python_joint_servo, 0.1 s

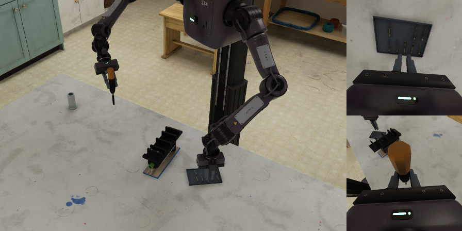R joints 50 69 -76 93 -38 26 38, 486 -218 239, 19 74 -65, 97 -25 0, 28. L joints 7 48 -25 75 -64 -36 139, 388 390 42, 0 0 -100, -87 49 0, 12. Torso joints 889. Base. Camera 1302 1258 1332, -50 -62 -61, -78 62 1
right.servo_j([0.875, 1.198, -1.324, 1.631, -0.667, 0.454, 0.659])
right.gripper.move(0.028)
left.servo_j([0.131, 0.835, -0.435, 1.307, -1.112, -0.631, 2.426])
left.gripper.move(0.012)
torso.move(0.889)
base.move(0.000, 0.000, 0.000)

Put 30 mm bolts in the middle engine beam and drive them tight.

right.servo_j([0.877, 1.200, -1.322, 1.627, -0.671, 0.460, 0.657])
right.gripper.move(0.000)
left.servo_j([0.131, 0.835, -0.435, 1.306, -1.112, -0.630, 2.425])
